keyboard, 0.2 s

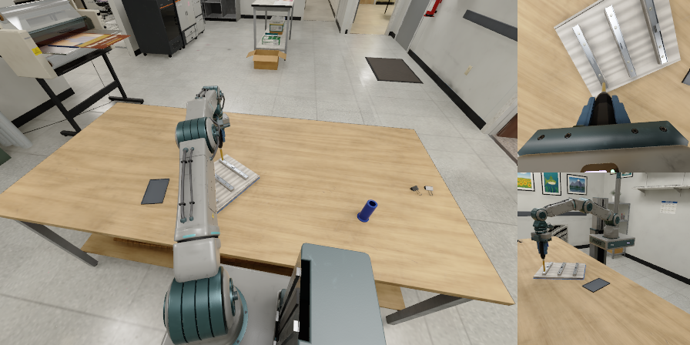R -188 620 794, 1 100 -2, -88 0 -47, 29. Base. Head -80 47. Camera 785, 0 73 68, 100 0 0

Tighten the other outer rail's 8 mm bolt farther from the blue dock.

> x10
